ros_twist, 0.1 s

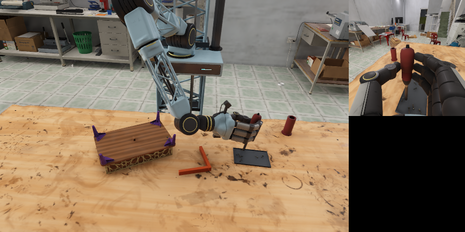R 576 321 151, -27 95 -16, 96 27 -3, 29, tips 0 -26 175, 30 25 177, 0 26 177, -30 24 178. Camera 1359 60 702, -83 -6 -56, -8 100 2

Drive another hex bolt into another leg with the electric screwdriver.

twist: {linear: {x: 0.008, y: 0.055, z: 0.014}, angular: {x: -0.34, y: 0.10, z: 0.04}}
gripper: {position: 0.014}
thumb: {thumb_x: 0.000, thumb_y: 0.000, thumb_z: 0.000}
index: {index_x: 0.000, index_y: 0.000, index_z: 0.000}
middle: {middle_x: 0.000, middle_y: 0.000, middle_z: 0.000}
ring: {ring_x: 0.000, ring_y: 0.000, ring_z: 0.000}
